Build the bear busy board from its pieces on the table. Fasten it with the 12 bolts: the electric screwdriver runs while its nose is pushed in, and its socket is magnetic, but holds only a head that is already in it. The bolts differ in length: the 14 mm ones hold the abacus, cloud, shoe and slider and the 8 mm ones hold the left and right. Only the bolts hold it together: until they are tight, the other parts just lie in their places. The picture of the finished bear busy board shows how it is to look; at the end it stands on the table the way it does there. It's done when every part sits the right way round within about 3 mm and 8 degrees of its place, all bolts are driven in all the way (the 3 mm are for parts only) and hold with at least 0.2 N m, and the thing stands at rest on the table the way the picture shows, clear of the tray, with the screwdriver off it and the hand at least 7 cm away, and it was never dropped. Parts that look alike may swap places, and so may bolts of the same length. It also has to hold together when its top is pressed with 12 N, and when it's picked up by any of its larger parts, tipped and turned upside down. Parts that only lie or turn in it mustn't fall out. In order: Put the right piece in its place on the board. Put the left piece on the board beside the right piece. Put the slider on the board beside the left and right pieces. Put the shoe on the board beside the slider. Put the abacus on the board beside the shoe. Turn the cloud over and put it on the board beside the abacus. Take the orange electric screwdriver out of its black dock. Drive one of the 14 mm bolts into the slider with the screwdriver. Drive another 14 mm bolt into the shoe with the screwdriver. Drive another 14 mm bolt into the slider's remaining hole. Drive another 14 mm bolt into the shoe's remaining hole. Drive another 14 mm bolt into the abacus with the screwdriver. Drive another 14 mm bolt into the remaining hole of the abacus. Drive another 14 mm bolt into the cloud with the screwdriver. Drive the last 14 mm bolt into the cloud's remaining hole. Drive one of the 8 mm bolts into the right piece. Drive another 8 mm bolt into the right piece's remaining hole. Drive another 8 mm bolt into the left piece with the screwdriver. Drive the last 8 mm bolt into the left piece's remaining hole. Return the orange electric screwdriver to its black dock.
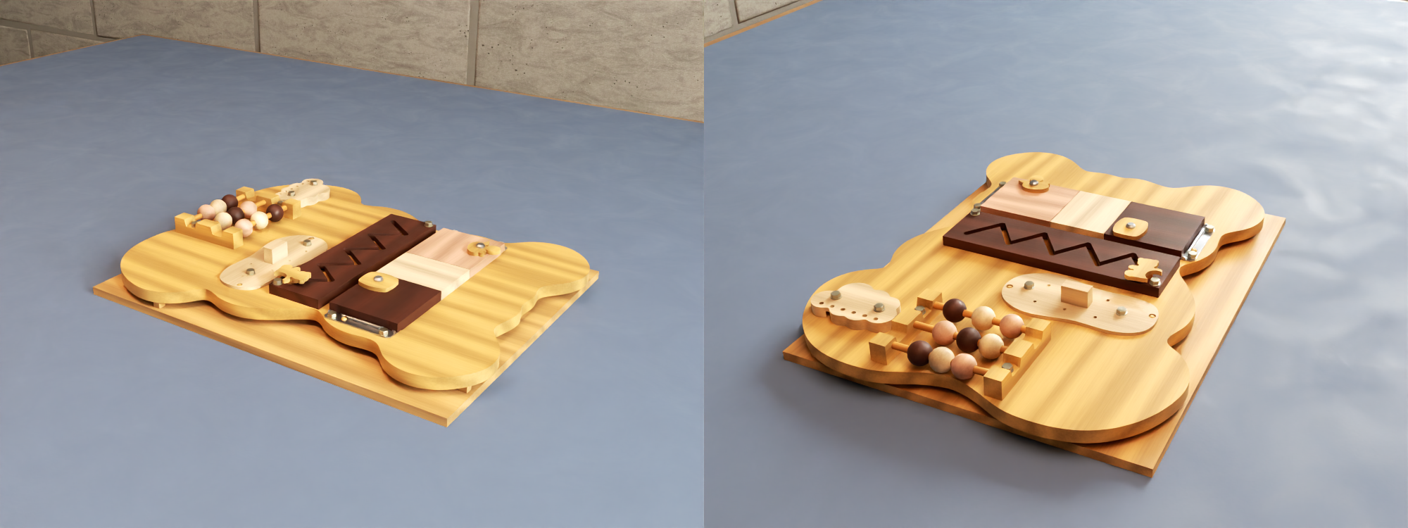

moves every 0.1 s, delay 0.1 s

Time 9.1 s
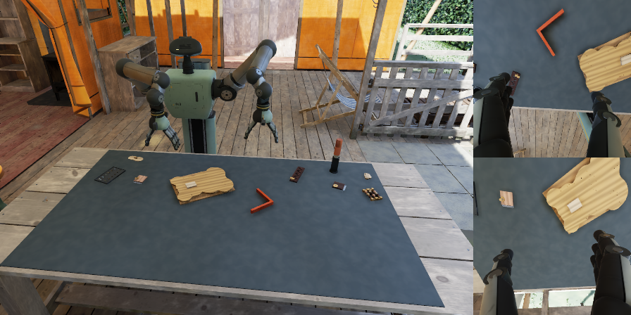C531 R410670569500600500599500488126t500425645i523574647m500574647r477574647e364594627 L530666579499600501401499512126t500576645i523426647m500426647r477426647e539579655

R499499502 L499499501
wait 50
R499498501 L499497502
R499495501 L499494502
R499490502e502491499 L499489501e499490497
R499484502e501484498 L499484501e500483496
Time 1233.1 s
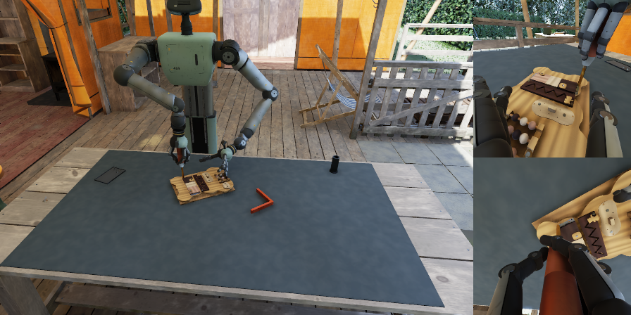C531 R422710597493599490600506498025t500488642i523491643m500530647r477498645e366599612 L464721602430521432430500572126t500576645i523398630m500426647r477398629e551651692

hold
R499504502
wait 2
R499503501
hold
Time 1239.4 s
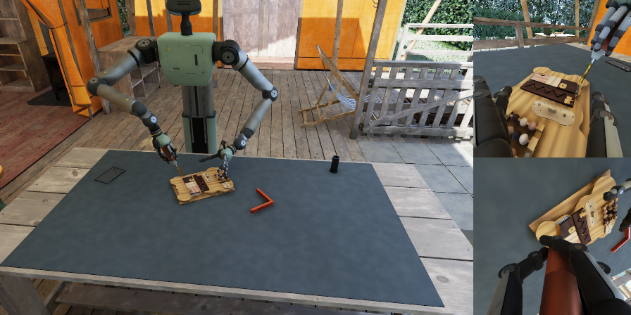C531 R410707598536592485593464499025t500488642i523490642m500530648r477497644e318619638 L464721602430521432430500572126t500576645i523398630m500426647r477398629e551651693

R500485501
R500494501
R500498501
hold
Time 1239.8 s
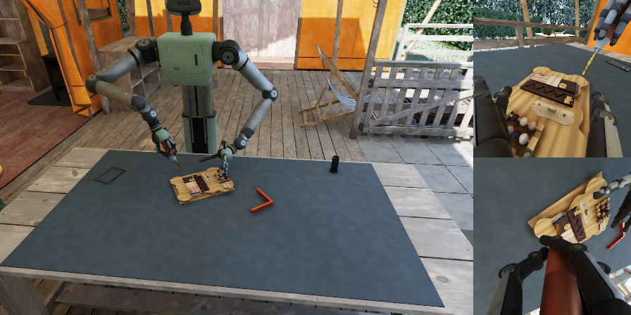C531 R410702599535592485593464499025t500488642i523490642m500530648r477497644e318617637 L464721602430521432430500572126t500576645i523398630m500426647r477398629e551651693

hold
hold
hold
hold
hold
hold
hold
hold
hold
hold
hold
hold
hold
hold
Ri500499499m500468489
Rr500497498
hold
hold
Ri500499500
Rr500497499
hold
hold
hold
hold
hold
hold
hold
hold
hold
hold
hold
hold
hold
hold
hold
hold
hold
hold
hold
hold
hold
hold
hold
hold
Rr500497499
hold
hold
Ri500499500
hold
hold
Ri500499499
hold
hold
hold
hold
hold
hold
hold
hold
hold
hold
hold
Rm500468488
hold
hold
hold
hold
Ri500500501
hold
hold
Ri500499499
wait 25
Rm500467488
hold
hold
hold
hold
hold
hold
hold
hold
hold
hold
hold
Ri500501500
hold
hold
hold
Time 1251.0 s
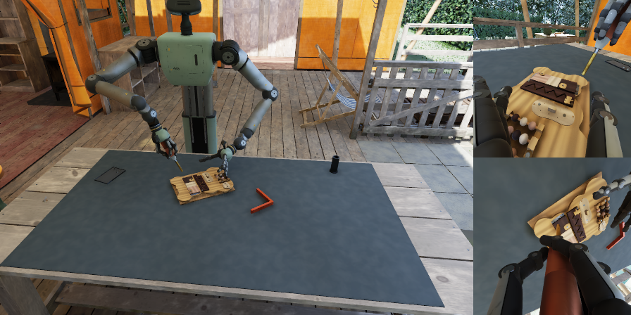C531 R410702599535592485593464499025t500488642i523491642m500530648r477497645e318617637 L464721602430521432430500572126t500576645i523398630m500426647r477398629e551651693

Ri500500501
hold
hold
hold
Ri500499499
hold
hold
hold
hold
hold
Ri500501500
hold
hold
hold
Ri500500501
hold
hold
hold
hold
Ri500499499
hold
hold
hold
hold
hold
hold
hold
Ri500501500
hold
Rt500522488
hold
Ri500500501
hold
hold
hold
Rr500498499
Ri500499499
hold
hold
hold
Ri500501500
Rm500467487
hold
hold
hold
hold
hold
hold
hold
hold
hold
Ri500501501
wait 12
R499498502500501500500
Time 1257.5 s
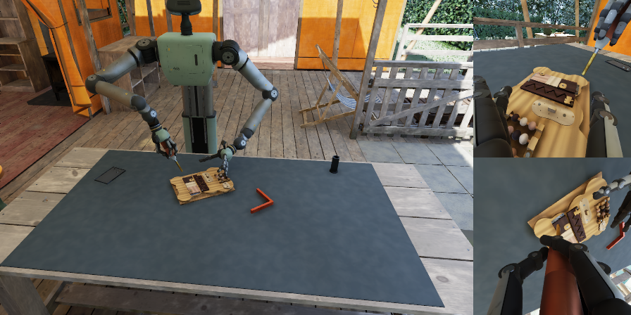C531 R410702599535592485593464499025t500488642i523491643m500530648r477497645e318617637 L464721602430521432430500572126t500576645i523398630m500426647r477398629e551651693

R495499502501502501500
R490499503502504501500
R482498506504509501500
R474498508506513502500
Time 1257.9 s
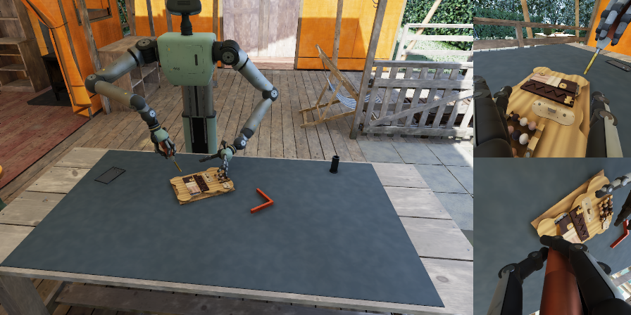C531 R405702600533593486593466490025t500488642i523491643m500530648r477497645e315617639 L464721602430521432430500572126t500576645i523398630m500426647r477398629e551651693

R466497509508517503500i500499500e486491510
R458496510509520504500
R452498511509522504500
R450500512509524505500
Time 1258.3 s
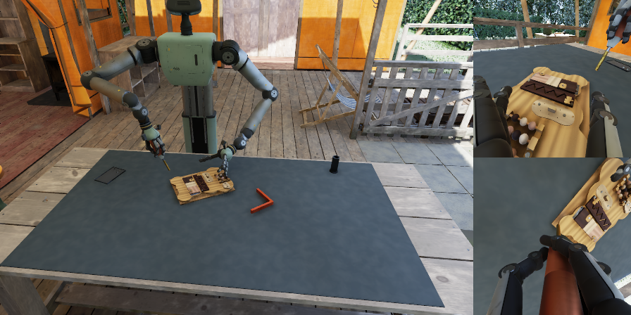C531 R388702604524596490587474459025t500488642i523491643m500530648r477497645e308613646 L464721602430521432430500572126t500576645i523398630m500426647r477398629e551651693

R453499512509523505500
R457497512508523505500e486489515
R457497512507523506500
R456497512506522506500
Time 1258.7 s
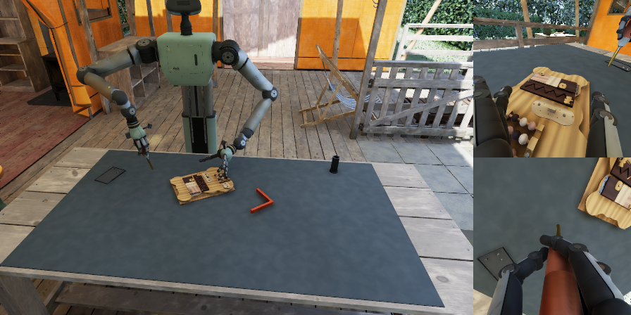C531 R367702609514599495568487428025t500488642i523491643m500530648r477497645e301609654 L464721602430521432430500572126t500576645i523398630m500426647r477398629e551651692

R452497513506523507500
R450496514506525507500
R454496514505524507500
R458498513504523507500
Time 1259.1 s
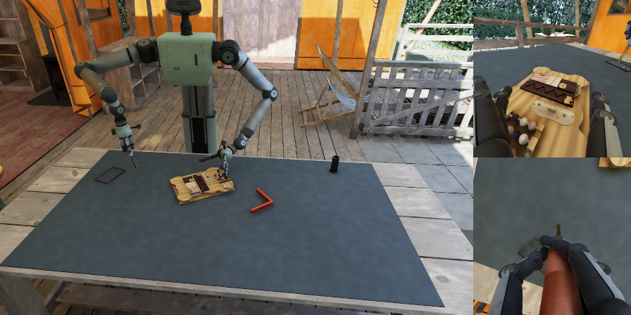C531 R346701615503600501538499408025t500488642i523491643m500530648r477497645e295606663 L463721602430521432430500572126t500576645i523398630m500426647r477398629e551651692

R459501512503523508500e493489511
R460504511502522508500
R467505509501518506500e496494507
R474507508501513505500
